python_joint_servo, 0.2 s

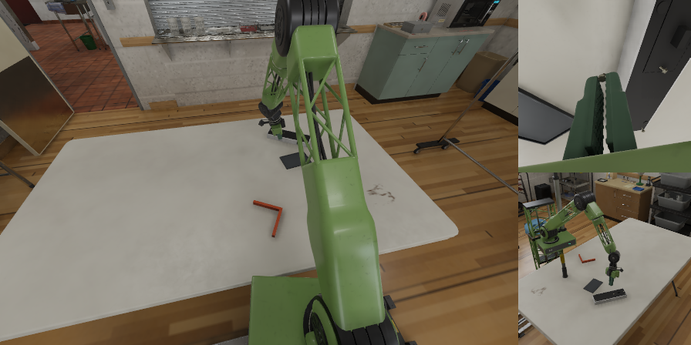R joints -12 47 100 -38 31 -48, 916 105 50, 19 -27 -94, 98 6 18, 6. Torso joints 587. Base. Head 2 48. Camera 19 197 747, 67 2 -74, 3 -100 0
arm.servo_j([-0.212, 0.828, 1.742, -0.667, 0.536, -0.834])
arm.gripper.move(0.006)
torso.move(0.587)
base.move(0.000, 0.000, 0.000)
head.move(0.034, 0.836)

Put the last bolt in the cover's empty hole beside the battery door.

arm.servo_j([-0.191, 0.843, 1.662, -0.361, 0.570, -1.053])
arm.gripper.move(0.000)
